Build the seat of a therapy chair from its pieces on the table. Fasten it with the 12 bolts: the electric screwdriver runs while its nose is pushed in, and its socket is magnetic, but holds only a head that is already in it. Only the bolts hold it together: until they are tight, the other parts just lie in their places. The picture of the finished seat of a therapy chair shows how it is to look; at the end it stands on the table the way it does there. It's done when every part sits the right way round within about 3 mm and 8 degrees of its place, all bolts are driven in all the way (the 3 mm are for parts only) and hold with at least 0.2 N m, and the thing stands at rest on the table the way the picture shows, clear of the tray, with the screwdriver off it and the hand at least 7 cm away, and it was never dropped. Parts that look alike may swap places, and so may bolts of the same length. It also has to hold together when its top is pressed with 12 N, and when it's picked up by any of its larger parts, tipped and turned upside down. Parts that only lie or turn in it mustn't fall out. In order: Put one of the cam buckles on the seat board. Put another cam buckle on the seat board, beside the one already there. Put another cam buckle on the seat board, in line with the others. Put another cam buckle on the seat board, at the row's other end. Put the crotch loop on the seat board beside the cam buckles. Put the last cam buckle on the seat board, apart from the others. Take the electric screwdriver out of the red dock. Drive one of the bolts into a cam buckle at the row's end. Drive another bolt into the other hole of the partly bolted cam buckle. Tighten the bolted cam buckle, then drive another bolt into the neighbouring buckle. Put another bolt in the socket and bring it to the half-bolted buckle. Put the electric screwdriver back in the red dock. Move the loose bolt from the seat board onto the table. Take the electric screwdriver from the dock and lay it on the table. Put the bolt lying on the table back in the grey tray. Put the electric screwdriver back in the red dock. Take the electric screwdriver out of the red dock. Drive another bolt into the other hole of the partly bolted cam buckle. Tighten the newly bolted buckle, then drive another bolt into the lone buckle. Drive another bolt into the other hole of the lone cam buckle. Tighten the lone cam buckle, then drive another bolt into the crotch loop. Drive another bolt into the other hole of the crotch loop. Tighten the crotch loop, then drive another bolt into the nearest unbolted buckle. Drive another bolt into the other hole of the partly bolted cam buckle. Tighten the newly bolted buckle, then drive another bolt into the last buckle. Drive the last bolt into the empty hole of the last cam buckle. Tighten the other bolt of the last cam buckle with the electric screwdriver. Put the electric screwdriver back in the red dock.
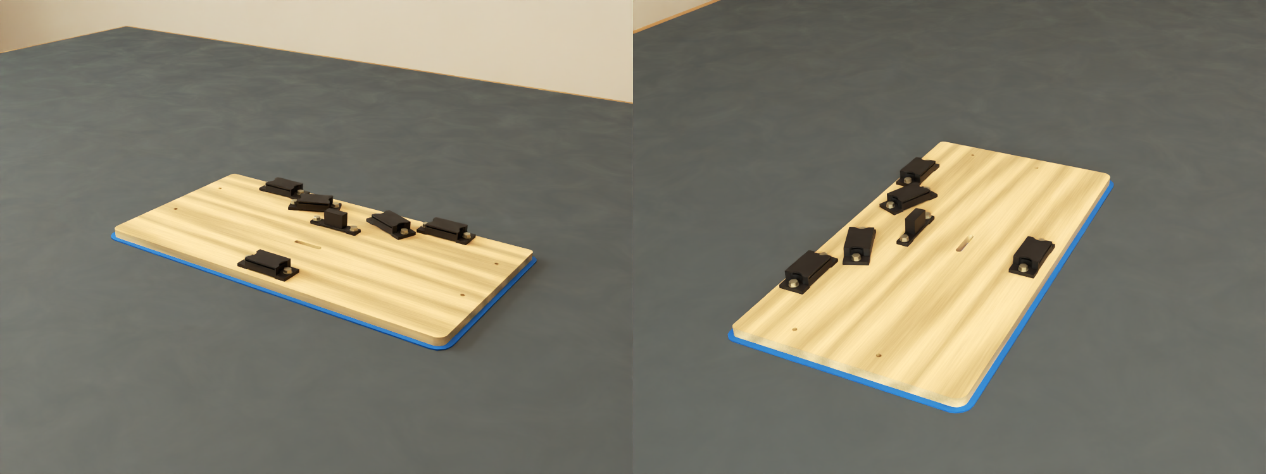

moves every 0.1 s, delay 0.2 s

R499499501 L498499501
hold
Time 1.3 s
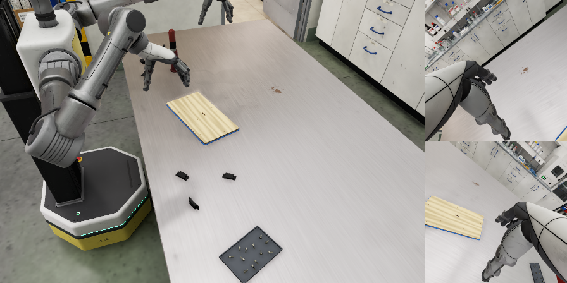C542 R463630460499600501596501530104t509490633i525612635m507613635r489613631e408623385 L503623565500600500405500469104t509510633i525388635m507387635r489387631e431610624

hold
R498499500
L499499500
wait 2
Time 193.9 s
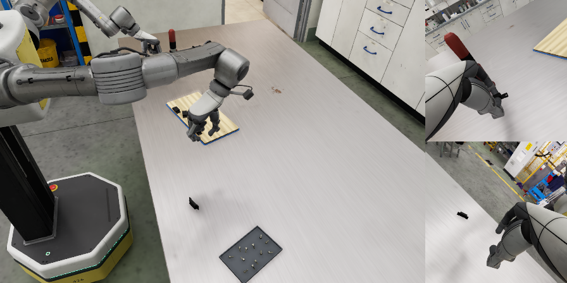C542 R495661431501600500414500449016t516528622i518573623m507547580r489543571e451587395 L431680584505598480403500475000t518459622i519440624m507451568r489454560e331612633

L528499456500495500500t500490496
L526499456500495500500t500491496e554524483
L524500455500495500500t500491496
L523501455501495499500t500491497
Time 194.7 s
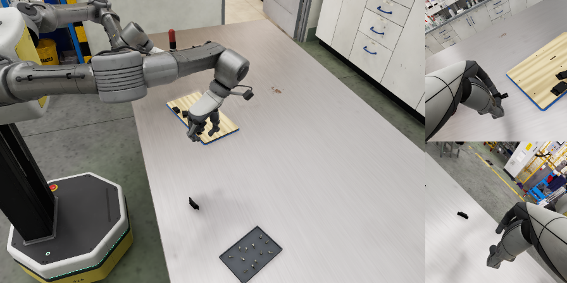C542 R495661431501600500414500449016t516528622i518573623m507547580r489543571e451586395 L454681545508598481408500460000t518459622i519440624m507451568r489454560e377634615

L526506456500495499500t500491496
L526507457500494500500t500491497
L527508457500494499500t500491497e535510454
L527509458500495499500t500491497
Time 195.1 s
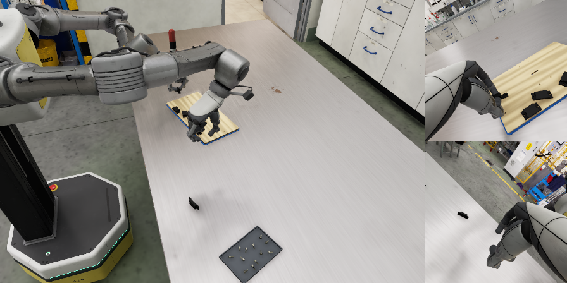C542 R495661431501600500414501449016t516528622i518573623m507547580r489543571e451586394 L467684525509598481412499453000t518459622i519440624m507451568r489454560e396640597

L526510459500496499500t500491496
L522509467500496499500t500491496
L515506478500497499500t500491496e514502472
L508502489t500491497
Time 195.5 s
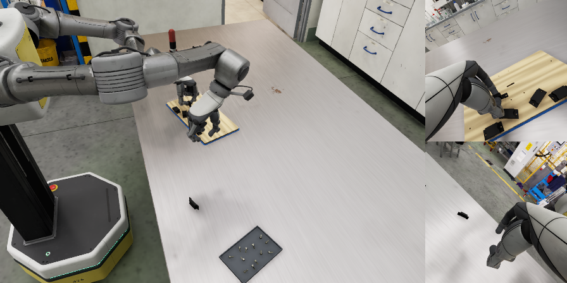C542 R495661431501600500414500449016t516528622i518573623m507547580r489543571e451586394 L479688507510598482415499447000t518459622i519440624m507451568r489454560e407643578

Lt500491497
L499499501t500491497
Lt500491496
Lt500491496
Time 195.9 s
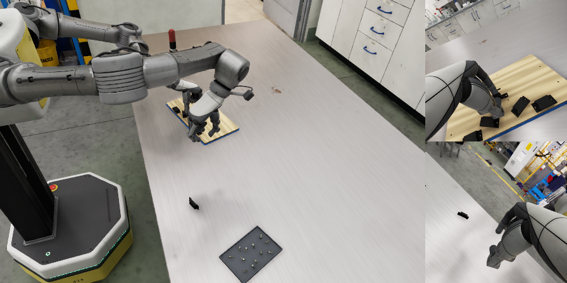C542 R495661431501600500414500449016t516528622i518573623m507547580r489543571e451586395 L482689502511598482416499445000t518459622i519440624m507451568r489454560e409643574

Lt500491496
Lt500491497
Lt500491497
Lt499491497
Lt499491496
Lt499491496
Lt499491496
Lt499491497
Lt499491497
Lt499491497
Lt499491496
Lt499491496
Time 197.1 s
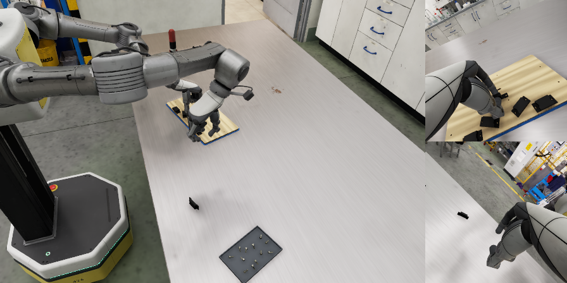C542 R495661431501600500414500449016t516528622i518573623m507547580r489543571e451586394 L482689502511598482416499445000t518459622i519440624m507451568r489454560e409643574

Lt499491496
Lt499491497
Lt499491497
Lt499491497
Lt499491496
Lt499491496
Lt499491496
Lt499491497
Lt499491497
Lt499491497
Lt499491496
Lt499491496
Lt499491496
Lt499491497
Lt499491497
Lt499491497
Lt499491496
Lt499491496
Lt499491496
Lt499491497
Lt499491497
L499501501500499500500t499491497
L499506501500498500500t499491496
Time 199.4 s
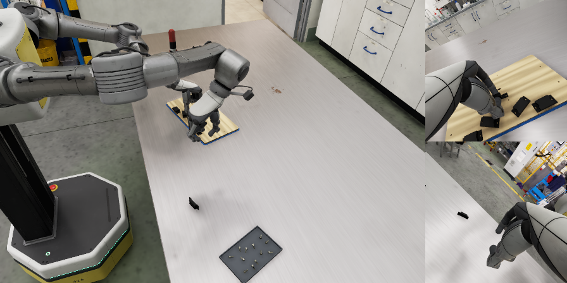C542 R495661431501600500414500449016t516528622i518573623m507547580r489543571e451586394 L482689502511598482416499445000t518459622i519440624m507451568r489454560e409643574

L499511500500498500500t499491496
L499512500500498500500t499491496
L499511500t499491497
L499508500500499499500t499491497
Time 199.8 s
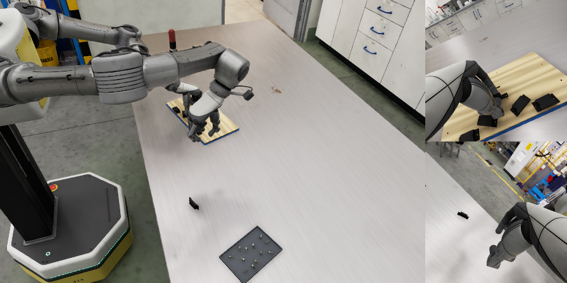C542 R495661431501600500414500449016t516528622i518573623m507547580r489543571e451586394 L482694502511598482418499443000t518459622i519440624m507451568r489454560e409645573

L498504500t499491497
Lt499491496
L499499501t499491496
Lt499491496
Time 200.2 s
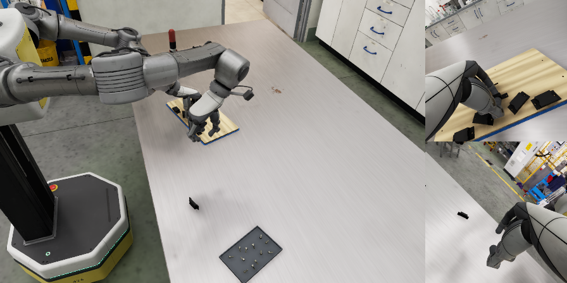C542 R495661431501600500414500449016t516528622i518573623m507547580r489543571e451586394 L482696502512598483419500442000t518459622i519440624m507451568r489454560e408647573

Lt498491497
Lt498491497
Lt498491497
Lt498491496
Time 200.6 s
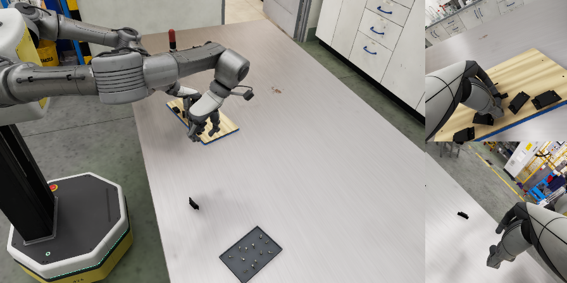C542 R495661431501600500414500449016t516528622i518573623m507547580r489543571e451586395 L482696502512598483419500442000t518459622i519440624m507451568r489454560e408647573

Lt499491497
Lt499496499i501504498
Lt500500501i500500501
Lt500501500i500499500
hold
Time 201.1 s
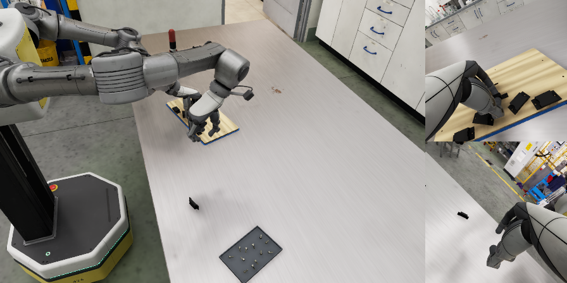C542 R495661431501600500414500449016t516528622i518573623m507547580r489543571e451586395 L482696502512598483419500442000t518459622i519440624m507451568r489454560e408647573

Lt500501499i500499499
Lt500501499i500499499
Lt499505500i499494500m500500501r500500501
Lt499506500i499494500m500501506r500502505
